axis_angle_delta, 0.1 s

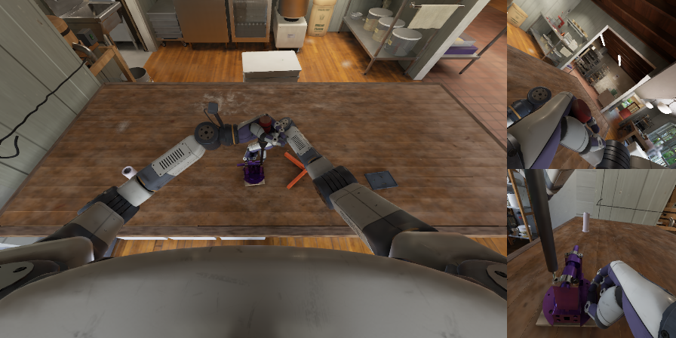R 533 8 19, -50 22 -84, 19 97 14, 0, tips 18 40 106, 20 50 107, 7 45 63, -10 43 56, -22 42 51. L 457 -88 299, -50 -86 -1, -86 50 -3, 10, tips 16 -14 127, 20 -36 118, 6 -43 77, -10 -39 76, -22 -36 74. Base. Head 0 58. Camera 119 0 656, 53 0 -85, 0 -100 0

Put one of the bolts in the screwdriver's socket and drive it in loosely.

right position: 0.0 0.0 0.0; thumb: 0.2 1.1 -0.7; index: 0.2 -1.0 -0.7; middle: 0.0 0.0 0.0; ring: 0.0 0.0 0.0; little: 0.1 0.0 0.1
left position: 0.0 0.0 -0.1; rotation: 0.82 -0.57 0.02 0.4; gripper: 0.0; thumb: 0.1 -0.4 0.1; index: 0.0 0.0 0.0; middle: 0.0 -0.1 -0.4; ring: 0.0 -0.2 -1.0; little: 0.1 -0.3 -1.5
base: 0.0 0.0 0.0
head: 0.1 0.0
